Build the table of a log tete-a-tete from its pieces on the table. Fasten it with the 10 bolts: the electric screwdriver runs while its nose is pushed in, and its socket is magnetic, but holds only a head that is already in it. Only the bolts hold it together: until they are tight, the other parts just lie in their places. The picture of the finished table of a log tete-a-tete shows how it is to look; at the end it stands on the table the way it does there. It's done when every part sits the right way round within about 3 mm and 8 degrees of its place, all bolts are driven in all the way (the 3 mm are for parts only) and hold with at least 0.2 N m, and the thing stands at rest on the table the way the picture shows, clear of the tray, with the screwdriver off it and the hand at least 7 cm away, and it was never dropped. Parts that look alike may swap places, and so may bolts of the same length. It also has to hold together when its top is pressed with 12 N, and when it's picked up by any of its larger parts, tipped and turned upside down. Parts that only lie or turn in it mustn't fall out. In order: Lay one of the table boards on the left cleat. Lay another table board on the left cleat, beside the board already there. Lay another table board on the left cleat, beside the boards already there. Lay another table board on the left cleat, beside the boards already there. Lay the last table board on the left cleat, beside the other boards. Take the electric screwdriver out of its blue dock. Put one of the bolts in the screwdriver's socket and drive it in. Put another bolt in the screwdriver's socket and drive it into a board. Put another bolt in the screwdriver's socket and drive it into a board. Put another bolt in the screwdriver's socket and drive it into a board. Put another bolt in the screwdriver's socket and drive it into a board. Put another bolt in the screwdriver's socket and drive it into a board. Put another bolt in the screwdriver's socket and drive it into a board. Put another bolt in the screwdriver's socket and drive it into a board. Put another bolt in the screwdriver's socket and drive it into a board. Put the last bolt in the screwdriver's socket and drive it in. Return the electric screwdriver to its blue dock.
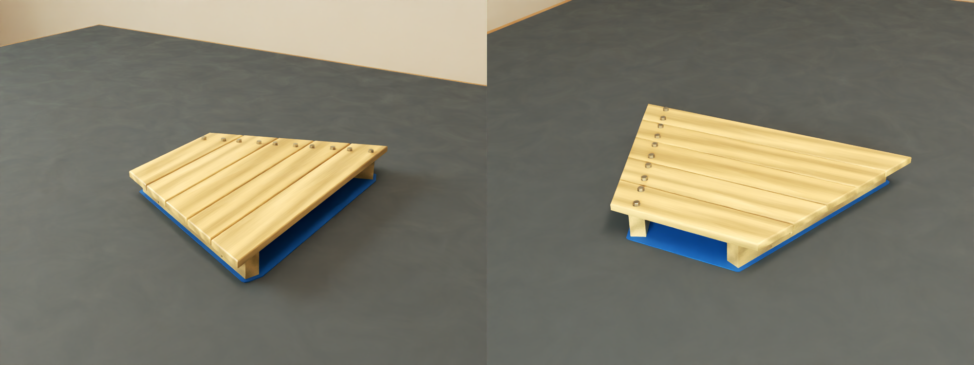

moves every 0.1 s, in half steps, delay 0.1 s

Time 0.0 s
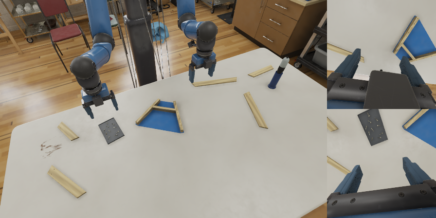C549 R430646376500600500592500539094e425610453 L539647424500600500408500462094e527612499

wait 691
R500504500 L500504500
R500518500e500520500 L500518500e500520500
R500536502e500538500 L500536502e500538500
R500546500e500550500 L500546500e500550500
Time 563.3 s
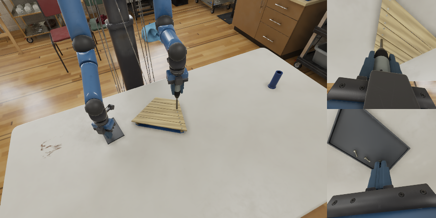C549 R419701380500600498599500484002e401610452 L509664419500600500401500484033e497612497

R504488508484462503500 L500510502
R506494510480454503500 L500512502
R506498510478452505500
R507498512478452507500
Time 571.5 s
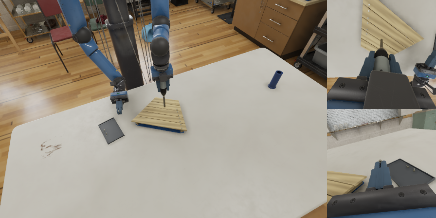C549 R431687408512510401401500488002e385616489 L490655416500600500401500484033e491611494

L409482488
L409482486
L409480486
L407480488
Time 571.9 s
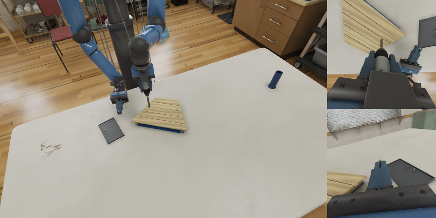C549 R431687408512510401401500488002e385616489 L469652413500600500401500484033e485609490

L405480490
L407480490
L413480490
L423484490
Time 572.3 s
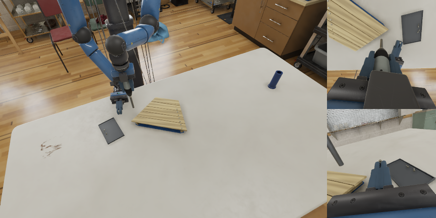C549 R431687408512510401401500488002e385616489 L449648410500600501401500484033e476605483

L435492489
L452500492
L466504496
L480502497
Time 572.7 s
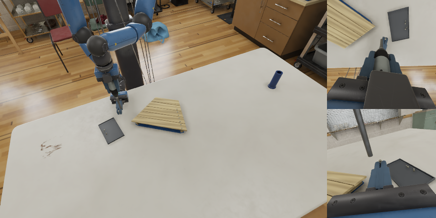C549 R431687408512510401401500488002e385616489 L434646408500600501401500484033e469600478

L492500498
L498500500
hold
R500498500
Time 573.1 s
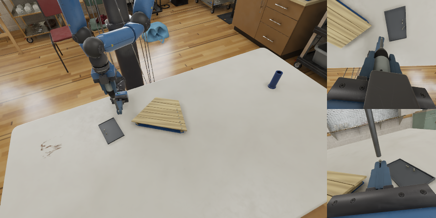C549 R431687408512510401401500488002e385616489 L431647408500600501401500484033e468599478

hold
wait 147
L500500500
L500504498
L500506498
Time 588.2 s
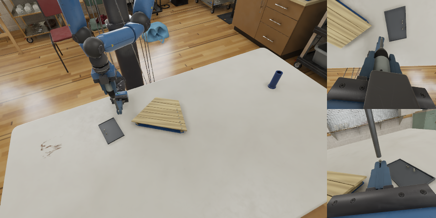C549 R431687408512510401401500488002e385616489 L431648408500600501401500484033e468599478

L500506500
L500504500
L500502500
L500500500
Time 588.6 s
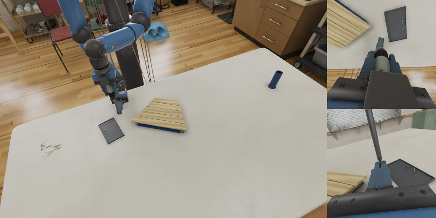C549 R431687408512510401401500488002e385616489 L431649407500600501401500484033e468599478

L500500502
L500502502
L500504502
R500498500498500500500 L500506500
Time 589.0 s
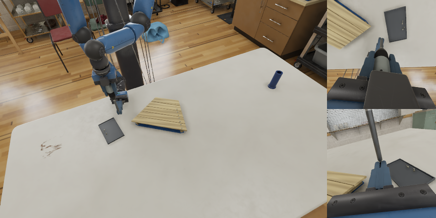C549 R431687408512510401401500488002e385616489 L431650407500600500401500484033e468599478

L500508500
L502508500
L502508502
hold
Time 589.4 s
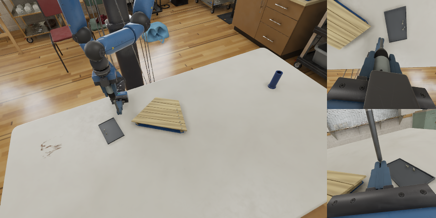C549 R431688408512510401401500488002e385616489 L431651407500600501401500484033e468599477

R500494502
L502502502
L502500502
L502498502
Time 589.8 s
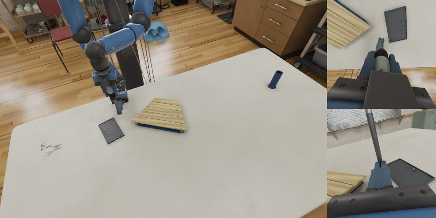C549 R431687408512510401401500488002e385616489 L431651407500600501401500484033e468599478

hold
L500500502
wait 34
R500498500500500500514
R500498500500500500508
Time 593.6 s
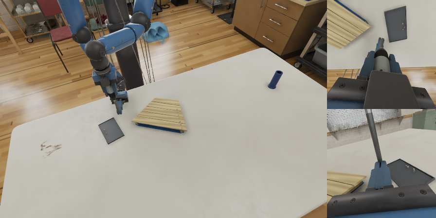C549 R431687408512510401401500488002e385616489 L431650407500600500401500484033e468599478

hold
hold
hold
R500500504
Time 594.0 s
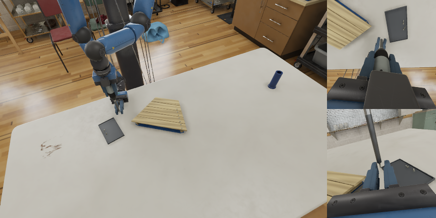C549 R431687408512510401401500488016e384616489 L431651408500600501401500484033e468599478

R498500508
R497498516500500498500
R493496526502500496500
R493494528506502490500 L502496500
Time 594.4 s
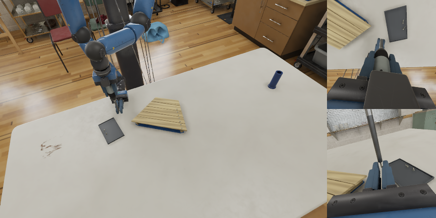C549 R431687409512509401401500488010e383616489 L431651407500600501401500484033e468599478

R493496522511504481500 L506494502
R492500510517506471500 L524494507
R490502496522508461500 L547496514
R487504489524510457500 L569502519
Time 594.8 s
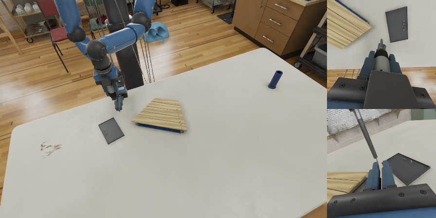C549 R429686414511516402402515491010e376615491 L434650408500600500401500484033e469600479

R489506486526512455500 L583504520
R489508484526514455500 L591506520
R489506484526516455500 L593508518
R489506484526518457500 L595510520
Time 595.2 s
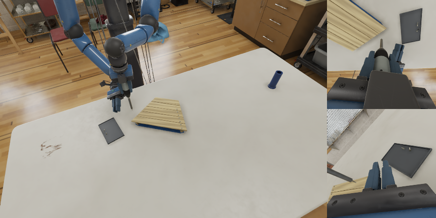C549 R427688411510532406413548507010e372613497 L451651412499600500401499484033e478606486

R487508485526520457500 L595508522
R487508487526522459500 L595506524
R487506487524524459500 L593506524
R487504487524524461500 L593506522
